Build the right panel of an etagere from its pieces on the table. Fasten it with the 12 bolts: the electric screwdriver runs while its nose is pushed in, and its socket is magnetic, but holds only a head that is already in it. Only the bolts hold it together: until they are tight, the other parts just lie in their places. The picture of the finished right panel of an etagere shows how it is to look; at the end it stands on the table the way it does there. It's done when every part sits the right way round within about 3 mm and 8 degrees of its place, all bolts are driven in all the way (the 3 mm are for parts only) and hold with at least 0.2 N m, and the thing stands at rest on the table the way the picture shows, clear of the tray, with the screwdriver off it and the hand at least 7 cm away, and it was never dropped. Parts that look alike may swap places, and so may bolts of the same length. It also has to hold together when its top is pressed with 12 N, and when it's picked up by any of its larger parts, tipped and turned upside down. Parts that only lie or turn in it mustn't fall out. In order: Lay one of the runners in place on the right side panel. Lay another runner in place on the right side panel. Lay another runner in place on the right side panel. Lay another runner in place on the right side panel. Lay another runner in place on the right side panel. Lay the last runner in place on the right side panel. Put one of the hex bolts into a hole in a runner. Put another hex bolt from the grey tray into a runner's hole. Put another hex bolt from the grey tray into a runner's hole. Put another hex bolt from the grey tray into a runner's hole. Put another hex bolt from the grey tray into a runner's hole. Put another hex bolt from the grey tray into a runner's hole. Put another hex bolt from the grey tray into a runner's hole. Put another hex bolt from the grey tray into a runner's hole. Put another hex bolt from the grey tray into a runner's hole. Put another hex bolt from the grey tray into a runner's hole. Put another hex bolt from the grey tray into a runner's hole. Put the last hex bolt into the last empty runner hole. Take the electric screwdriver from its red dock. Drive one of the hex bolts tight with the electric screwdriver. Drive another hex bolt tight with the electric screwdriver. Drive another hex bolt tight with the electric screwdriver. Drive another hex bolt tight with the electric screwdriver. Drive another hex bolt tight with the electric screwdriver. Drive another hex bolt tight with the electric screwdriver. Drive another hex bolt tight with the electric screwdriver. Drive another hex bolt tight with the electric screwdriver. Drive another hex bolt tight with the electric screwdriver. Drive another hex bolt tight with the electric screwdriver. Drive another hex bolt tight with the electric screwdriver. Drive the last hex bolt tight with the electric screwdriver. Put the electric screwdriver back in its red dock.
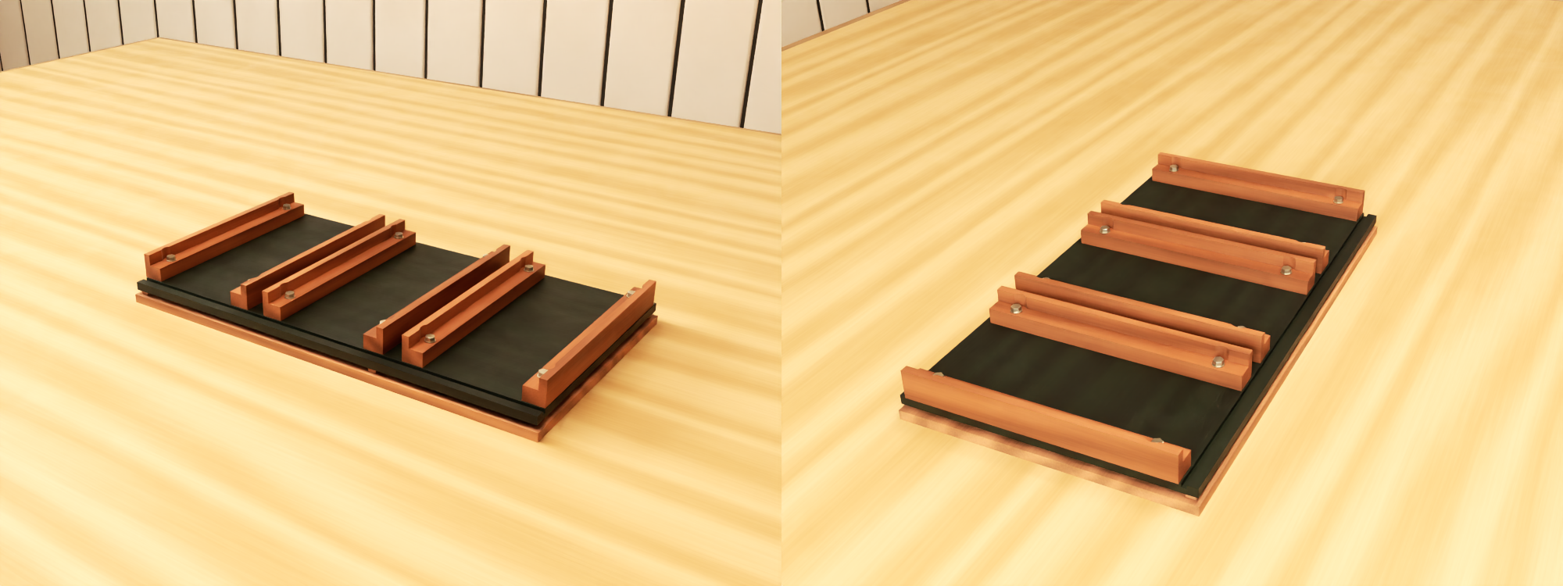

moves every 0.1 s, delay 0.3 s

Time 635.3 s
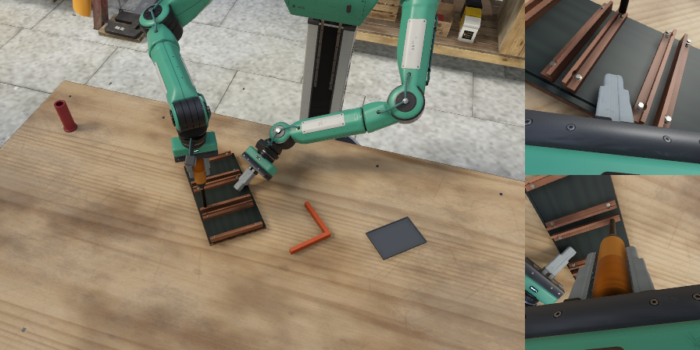C551 R456736444501600499402501478033e428678534 L479776462434551445436500577000e602712489

R499501501
R499502502
hold
R499503501
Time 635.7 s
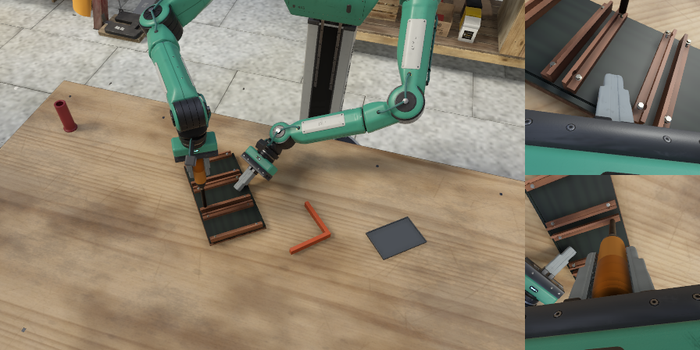C551 R456736444501600499402501478033e428678534 L479776462434551445436500577000e602712489

R499504501
R499505501
R499506501
R500505501
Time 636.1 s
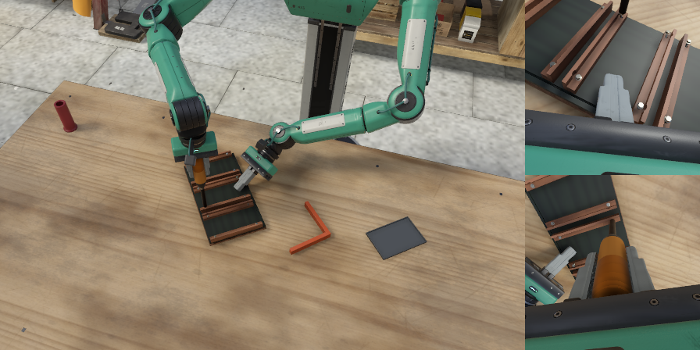C551 R456736445501600499402501478033e428678534 L479776462434551445436500577000e602712489

R500504501
R500505501
hold
hold
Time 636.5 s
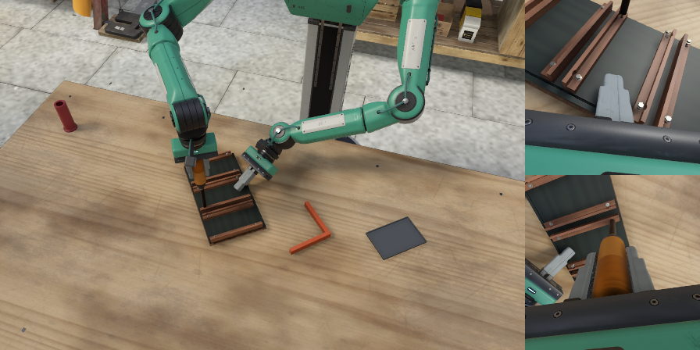C551 R456737445501600499402500478033e428678534 L479776462434551445436500577000e602712489

hold
hold
hold
hold
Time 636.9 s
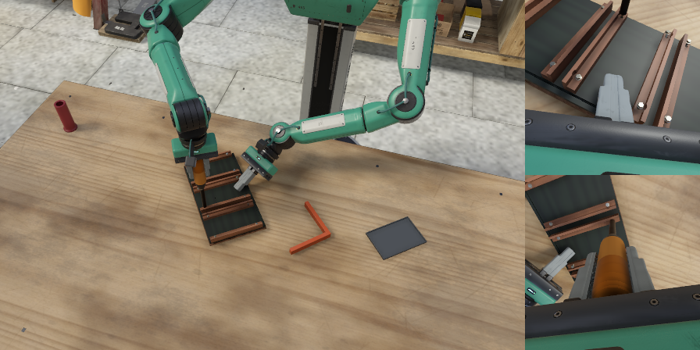C551 R456737445501600499402500478033e428678534 L479776462434551445436500577000e602712489

hold
hold
R500505501
hold
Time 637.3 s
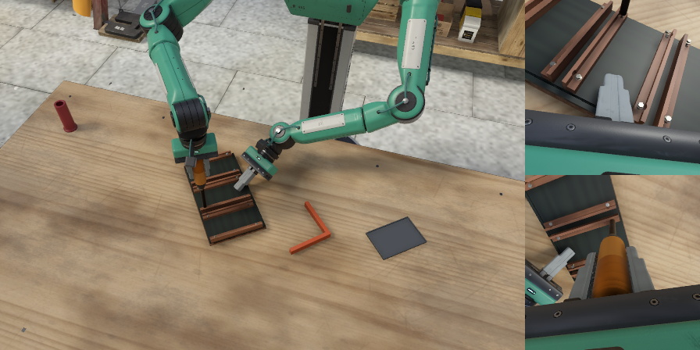C551 R456737445501600499402500478033e428679534 L479776462434551445436500577000e602712489

R499505501
hold
hold
R500505501
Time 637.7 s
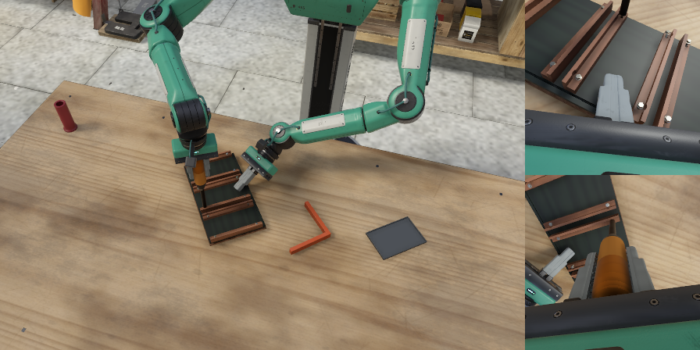C551 R456738445500600499402500478033e428679534 L479776462434551445436500577000e602712489

hold
hold
hold
R500505501
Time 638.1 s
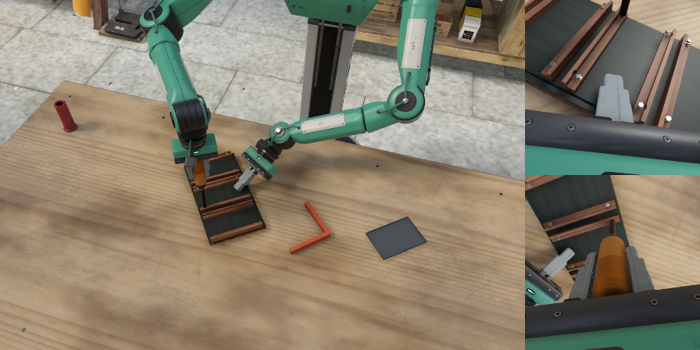C551 R456738445501600499402501478033e428679534 L479776462434551445436500577000e602712489

hold
hold
hold
hold
